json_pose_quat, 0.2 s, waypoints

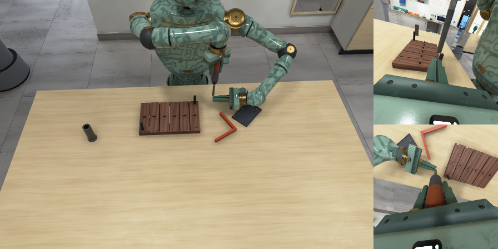R 439 119 294, 0 0 -100, 50 -87 0, 34. L 441 130 104, -9 -99 -8, -100 8 1, 2. Base. Camera 1361 -21 1190, -58 0 -82, 2 100 -1
{"right": {"position": [0.439, 0.119, 0.294], "rotation": [0.001, 0.966, 0.258, 0.002], "gripper": 0.034}, "left": {"position": [0.441, 0.130, 0.104], "rotation": [0.501, 0.500, -0.540, 0.456], "gripper": 0.002}, "base": [0.000, 0.000, 0.000]}

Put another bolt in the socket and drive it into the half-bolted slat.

{"right": {"position": [0.438, 0.119, 0.295], "gripper": 0.000}, "left": {"position": [0.441, 0.128, 0.104], "rotation": [0.500, 0.500, -0.540, 0.455], "gripper": 0.000}}
